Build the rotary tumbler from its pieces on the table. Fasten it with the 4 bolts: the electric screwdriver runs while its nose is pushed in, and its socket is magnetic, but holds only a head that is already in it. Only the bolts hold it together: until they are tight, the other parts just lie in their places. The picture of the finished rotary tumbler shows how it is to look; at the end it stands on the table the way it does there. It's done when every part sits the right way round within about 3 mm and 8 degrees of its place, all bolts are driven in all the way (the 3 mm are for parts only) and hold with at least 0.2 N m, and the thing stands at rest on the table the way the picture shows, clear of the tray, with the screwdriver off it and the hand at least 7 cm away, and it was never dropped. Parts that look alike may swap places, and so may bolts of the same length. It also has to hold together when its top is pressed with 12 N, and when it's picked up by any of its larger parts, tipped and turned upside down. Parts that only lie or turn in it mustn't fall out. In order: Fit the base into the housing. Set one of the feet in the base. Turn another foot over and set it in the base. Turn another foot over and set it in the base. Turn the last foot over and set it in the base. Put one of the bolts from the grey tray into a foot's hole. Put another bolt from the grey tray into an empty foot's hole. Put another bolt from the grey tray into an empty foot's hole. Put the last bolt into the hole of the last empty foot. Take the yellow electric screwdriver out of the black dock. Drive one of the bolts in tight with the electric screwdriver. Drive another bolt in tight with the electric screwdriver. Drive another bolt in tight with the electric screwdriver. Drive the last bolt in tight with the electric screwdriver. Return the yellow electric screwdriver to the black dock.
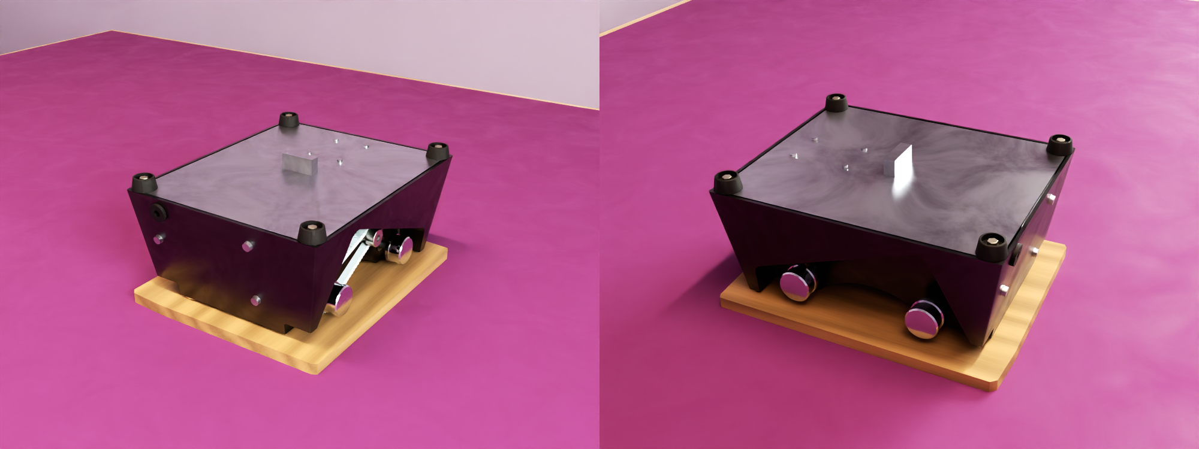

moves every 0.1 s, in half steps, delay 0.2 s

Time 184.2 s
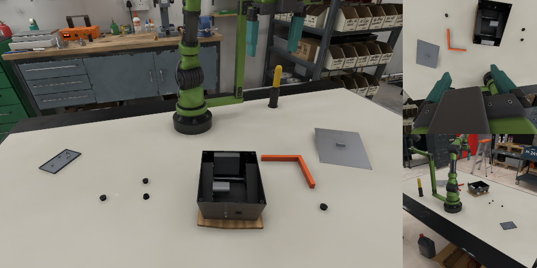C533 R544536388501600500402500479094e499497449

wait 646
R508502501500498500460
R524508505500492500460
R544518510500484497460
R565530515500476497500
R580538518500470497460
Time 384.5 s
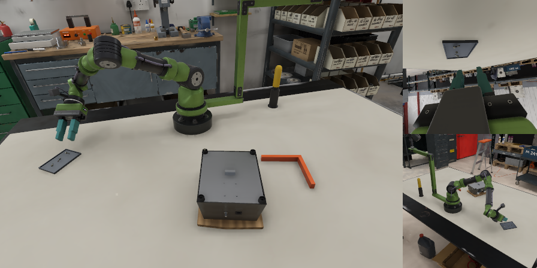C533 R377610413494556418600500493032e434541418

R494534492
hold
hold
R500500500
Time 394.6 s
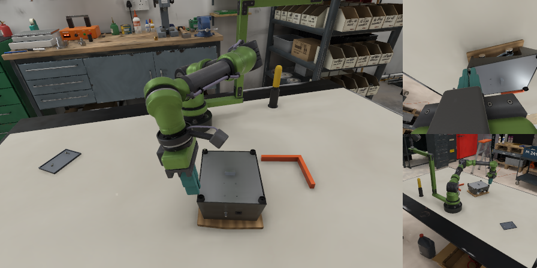C533 R495598340518598495514502599006e533542404

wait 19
R502500499
R504502499
R509504499
R509504499
R510502497e507510500
R510502497
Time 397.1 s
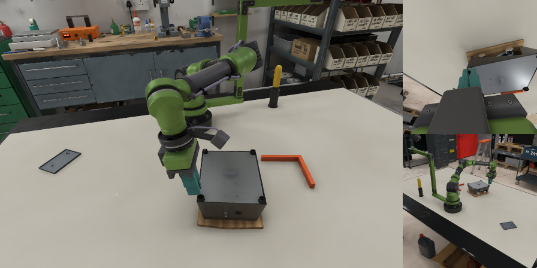C533 R496598339518598496514502599006e533542404

R509502499
R509502499
R509502499
R509502499
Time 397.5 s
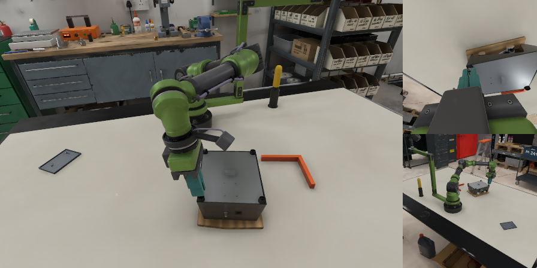C533 R498598339518598496514502599006e534544404

R509504499
R504508499
R501508502
R500506500
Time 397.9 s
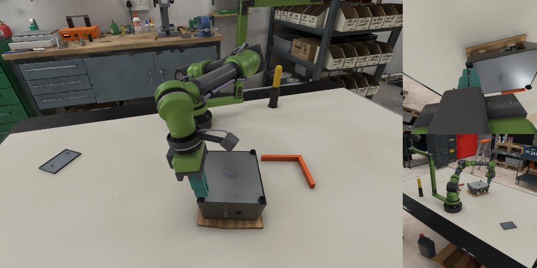C533 R500599339518598496514502599006e535544404

R502504499
R501502502
R501502502
hold
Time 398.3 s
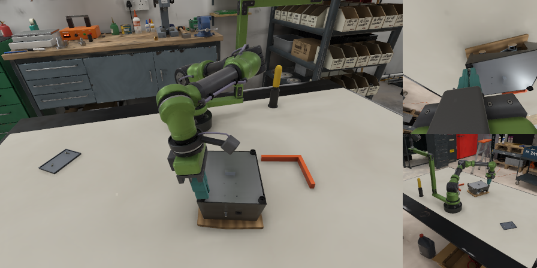C533 R501601339518598496514502599006e536545404

hold
R499502498
R498502497500500503500
R499500498500500507500
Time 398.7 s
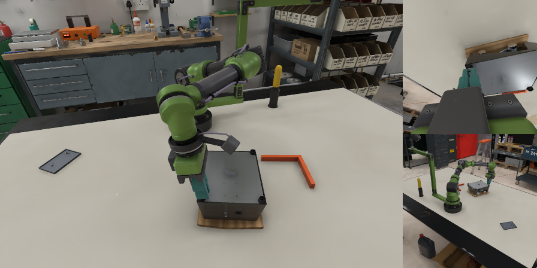C533 R501601339518598496514502599006e536545404

R500500500501500509500
R501502502501500509500
R500502500501500512500
R500502500502500513500
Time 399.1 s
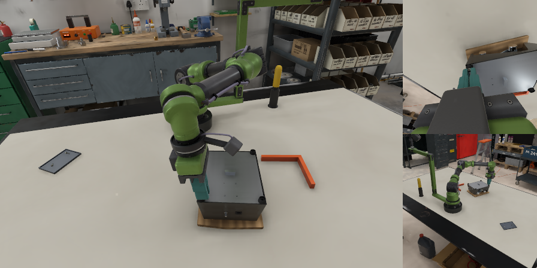C533 R501601339514599496514502599006e537546405

R501502502502500513500
R503502500502500513500
R502502499503500515500
R500502500502502516500
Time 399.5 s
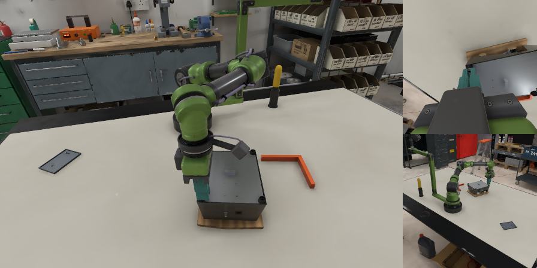C533 R501601339505600497514502599006e539548406

R501502502501500514500
R501502502502500513500
R500502500503500515500
R500502497502500516500
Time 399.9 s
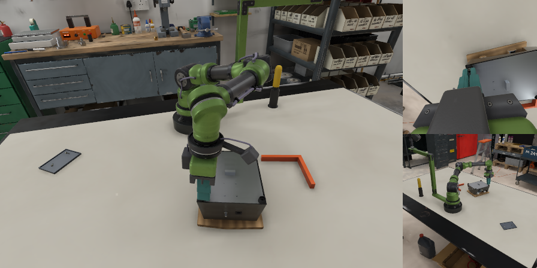C533 R501602339493600499514502599006e542552407

R500502497502500516500e511526502
R500502500503500515500
R500502500503500510500
R500500500
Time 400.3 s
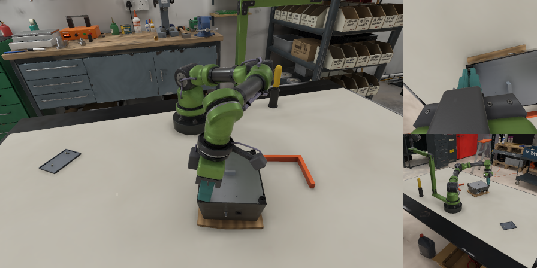C533 R501602338482598501514502599006e544556408

R500500500498500501500
hold
hold
hold
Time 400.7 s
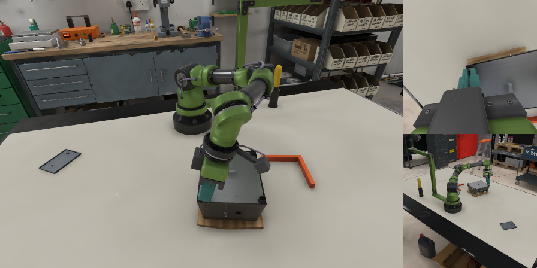C533 R501602339477597501514502599006e545558408

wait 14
R500500500500500500515
R500500500500500500508
hold
hold
hold
hold
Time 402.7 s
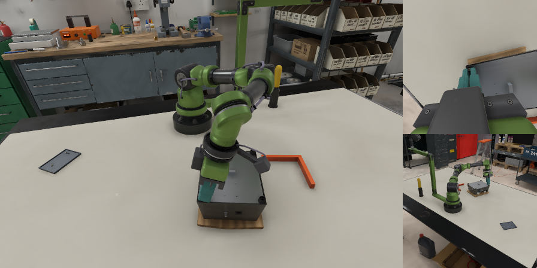C533 R501602339477597501514502599006e545558408

hold
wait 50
R498492501500500500518
R492474503500498497500
R477468509501490494500
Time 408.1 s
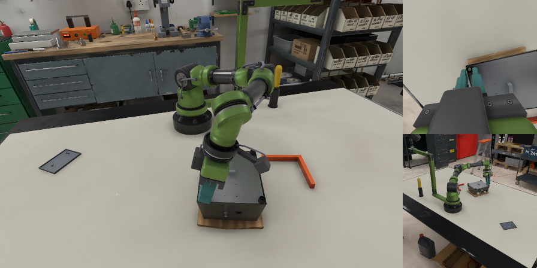C533 R501602339477597501514502599014e545558408

R451482518499480488500
R433496527500472483500
R431504528501468482500
R434506525501468482500e462458485
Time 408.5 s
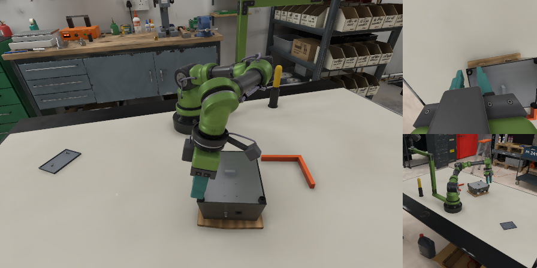C533 R495597341481598499506502600032e543551408

R437506526501470482500
R437506526503470483500
R439504525505468484500
R440504523507468483500
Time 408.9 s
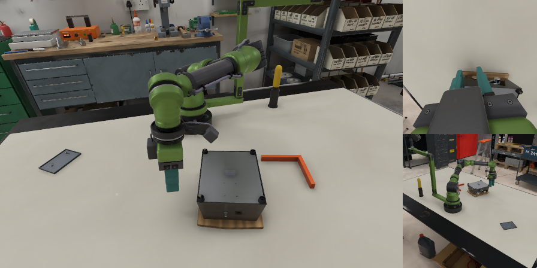C533 R481598347496600497483502598032e535541406

R440504523507468483500
R440506523508468484500
R440506523508468484500e428488478
R440506526508470484500
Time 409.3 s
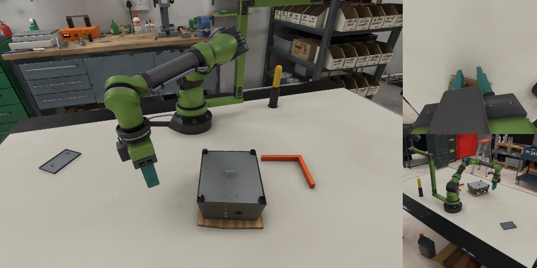C533 R467600352509600503459501591032e520532402

R440506526511470485500
R440508526512468486500
R438508527512468486500
R438508530513470488500
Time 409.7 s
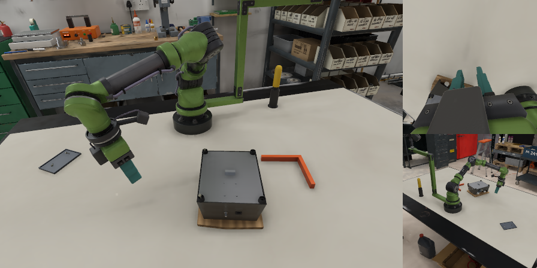C533 R454601358519597514439501579032e503530397

R438508530515470489500
R440506529515468489500
R437506529515468489500
R437506529516468491500
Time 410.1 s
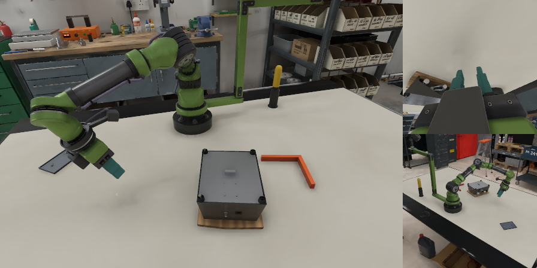C533 R440603364524593529422501562032e486532395

R437506529517468493500
R437506529517470493500e454536494
R437504529515470494500
R435504530516468495500
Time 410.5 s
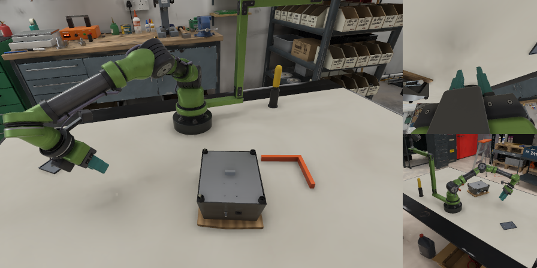C533 R426604371521587545409501541032e473538394

R432506529519468496500
R431508528519468496500
R432508525519468499500
R432508525517468500500
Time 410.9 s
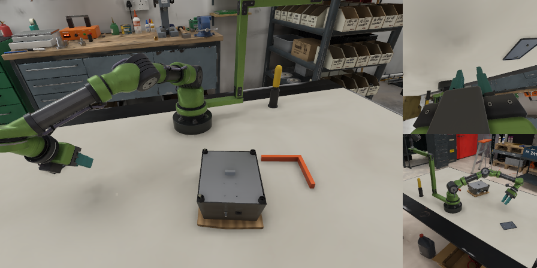C533 R412605377512579561402501519032e462547393

R433508527518468501500
R431508528518468501500
R426508527518470504500
R421510528518470504500
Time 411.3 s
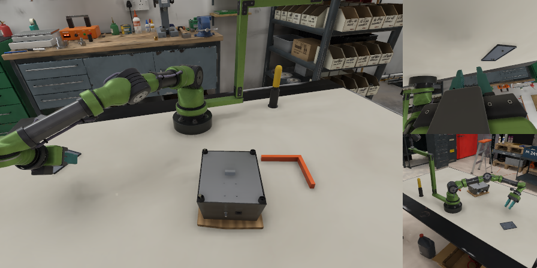C533 R397607383496569572400501494032e456555394

R419512531518468504500
R428520530514472505500
R446532524509480506500
R465540516505488504500
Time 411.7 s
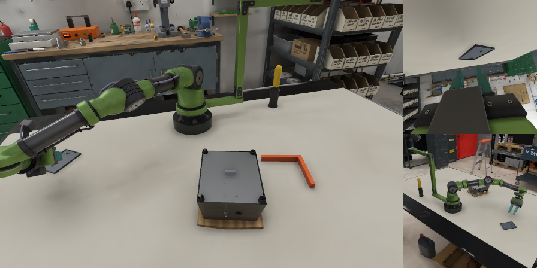C533 R380609390477558578404501471032e451562395

R481540511
R492530506
R498514501
R500504500500500500500
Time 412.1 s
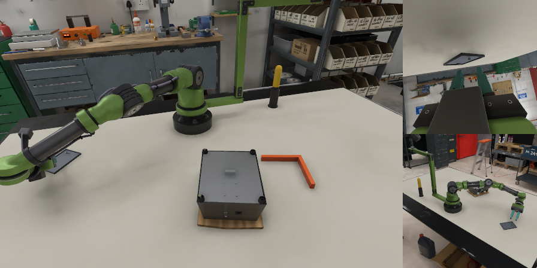C533 R371617394468554578407500462032e449566396

hold
hold
hold
hold
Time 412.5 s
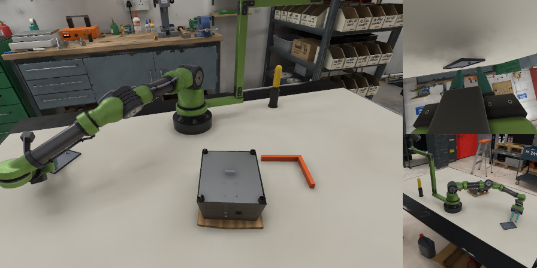C533 R371619394468554578407500462032e448567396

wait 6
R498500501500500500483
R497502507500498500500
R495504514
R492506516
R491508519
R493508517
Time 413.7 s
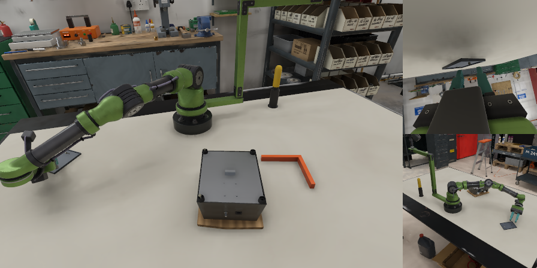C533 R370619396467554578408500461029e449566396

R493508515500498500500
R494510512
R497510507
R500510503
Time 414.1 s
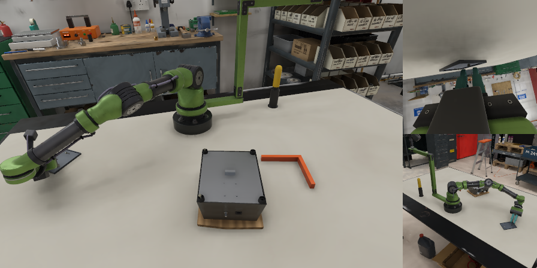C533 R369621399467554578408500461015e449564396

R498510501
hold
hold
hold
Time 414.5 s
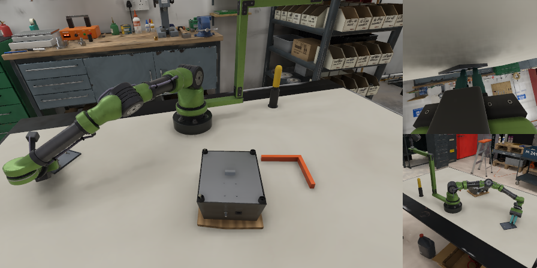C533 R368623400467554577408500461015e448565396

hold
hold
hold
hold
hold
hold
hold
R502502499
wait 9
R500504500500500500485
hold
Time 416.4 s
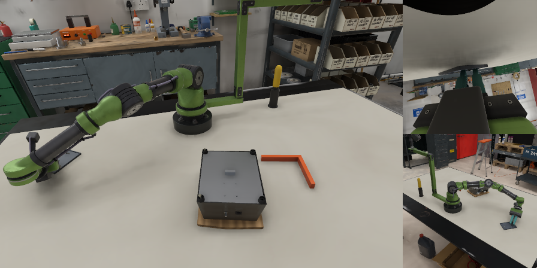C533 R368623400467554578408500460015e448565396

hold
hold
hold
hold
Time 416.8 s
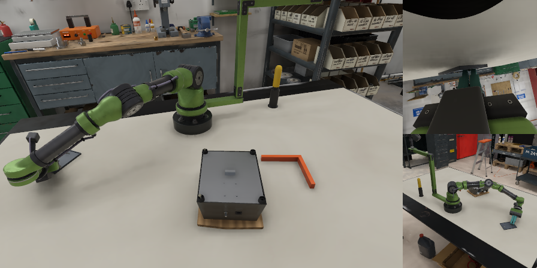C533 R368623400466553578408500460006e448566396

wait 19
R503492500
R507472500
R529460489497496500500e540452483
R560466477493492497500
R581472469492486496500
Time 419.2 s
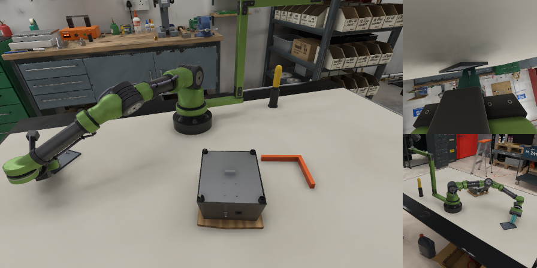C533 R369621400467554577408500460006e450563395

R590476464491484494500
R595480464488484494500
R594480466487482492500
R596480465489482491500
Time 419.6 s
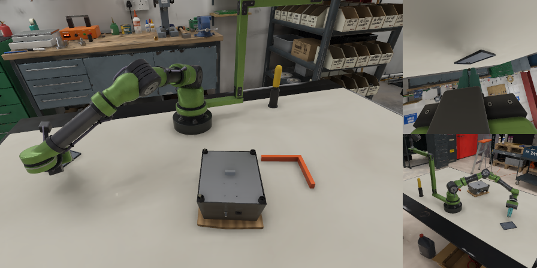C533 R385614394461559570413499451006e466547392

R598480461489482491500
R598480461490480493500
R598480461490480490500
R597480460490482490500e556458533
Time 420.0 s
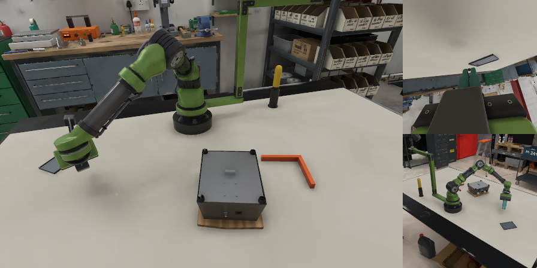C533 R406610386455568558420499440006e483531396

R594478459490482490500
R593480462490480490500
R595484464490480490500
R597488464492480489500
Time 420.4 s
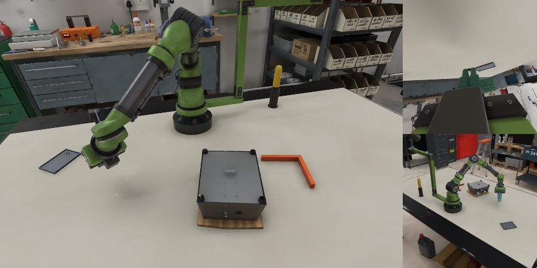C533 R428605377452575545430499428006e495521403

R597488464492480486500
R596488462491480487500
R595486461491480487500
R595486461493480487500
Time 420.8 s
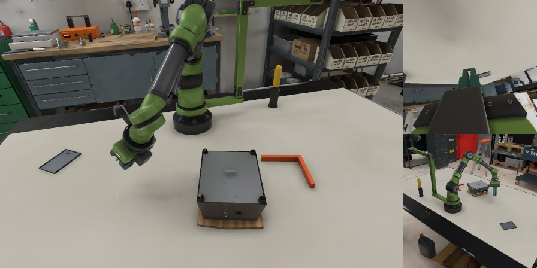C533 R449602369453582532443499418006e502514411

R596486462493480487500
R597486464492480486500
R599486463494480485500
R599486463495480486500
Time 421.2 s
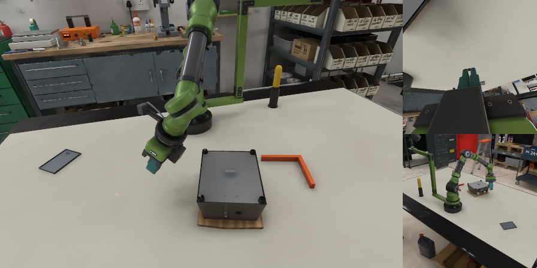C533 R471599360457588520456498410006e506511416

R601486462495480486500
R602486463495478486500
R602488463495480486500
R602488463497480485500
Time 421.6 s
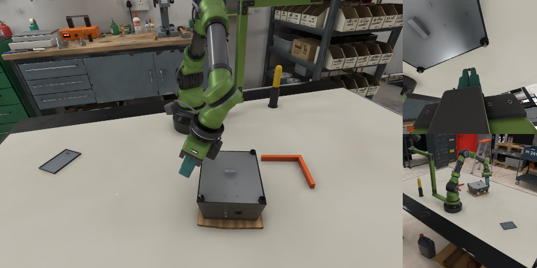C533 R493595352464593510470498405006e510511418

R602488463497480485500e527522486
R602490463497480485500
R599490463498482487500
R587500467499486488500
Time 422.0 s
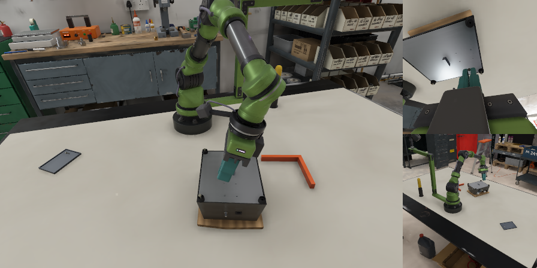C533 R515593344473596502485498401006e515515415

R573514474499488491500
R550524484
R524530492500498497500
R508524497
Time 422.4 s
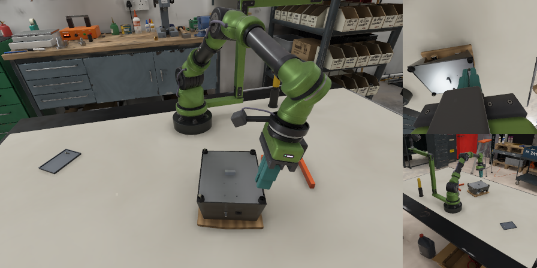C533 R535593337481598499497498400006e520523410

R500512500499500498500
R500504500
hold
hold
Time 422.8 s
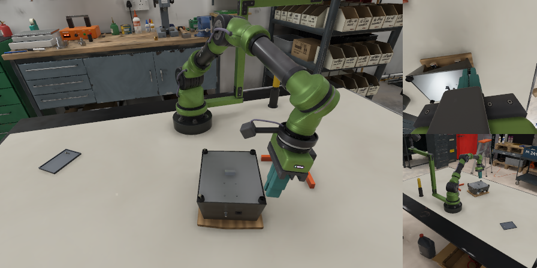C533 R538597336483598498498498400006e521525408

hold
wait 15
R496500501
R492500503
R492502503
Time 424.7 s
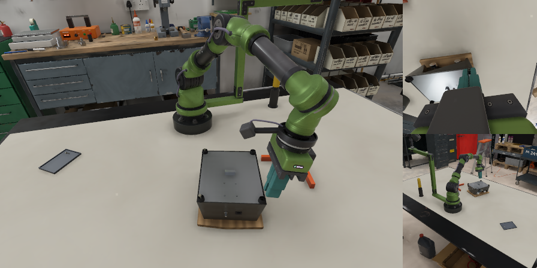C533 R538597336483598498498498400006e521525408

R491502501
R490502500
R490502500
R490502500
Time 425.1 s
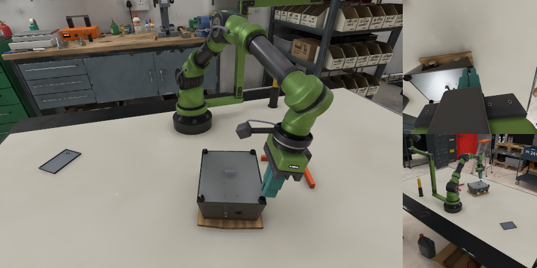C533 R536598336483599498498498400006e521524409

R490502500
R490504500
R491504501
R496506501
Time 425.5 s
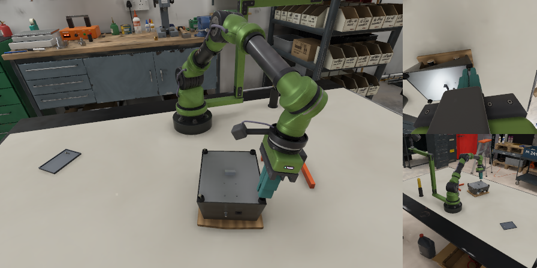C533 R534598336483598498498498400006e520523409

R497508500
R497508500
R499506498
hold
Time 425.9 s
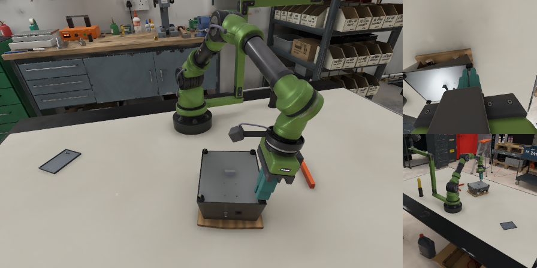C533 R533600336483598498498498400006e519523409

R502502499
hold
R501502502
hold
R501502504500500497500
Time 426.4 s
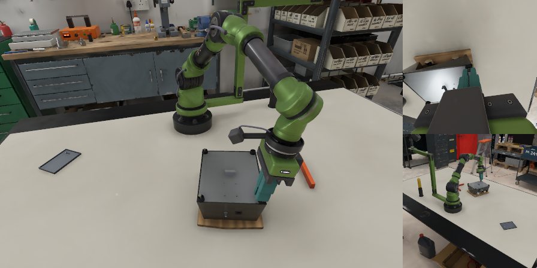C533 R533600336483598498498498400006e519524408

R501500502501500494500
R499500498499500491500
R499500498499498488500
R500500500501500487500
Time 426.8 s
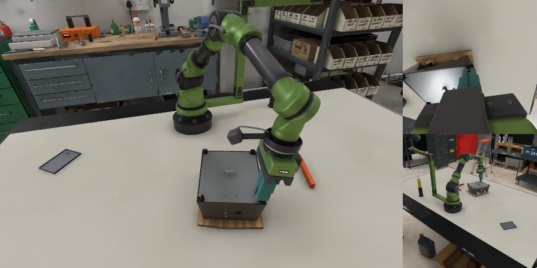C533 R533601336486599498498498400006e519523408

R499502498499500486500
R499502498499500486500
R500500500499500486500
R500500500499500486500
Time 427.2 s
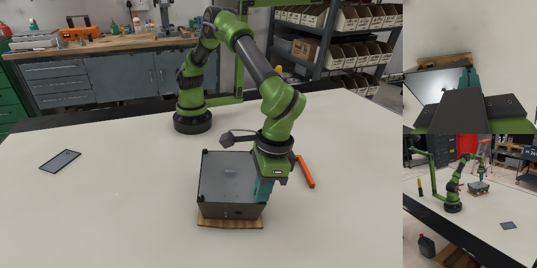C533 R533601336496600498498498400006e515521409

R498502501499500486500
R498502501499500486500
R498502501499498486500
R497502500499500486500
